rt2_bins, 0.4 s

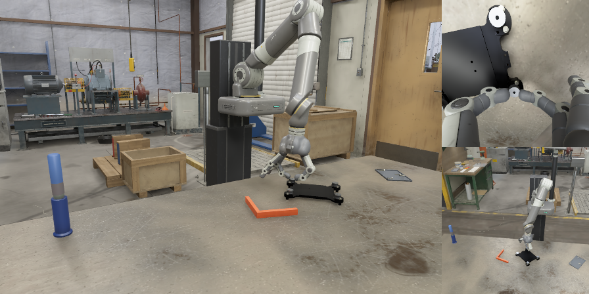R 472 -89 33, -4 -2 -100, -88 -48 5, 15, tips 0 -22 158, 30 109 169, 0 16 160, -30 108 170. Base. Camera 1328 -952 426, -83 52 -22, 53 85 0

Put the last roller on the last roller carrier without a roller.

0 128 128 128 128 128 128 216 128 124 128 128 129 127 128 134 129 128 129 127 128 128 128
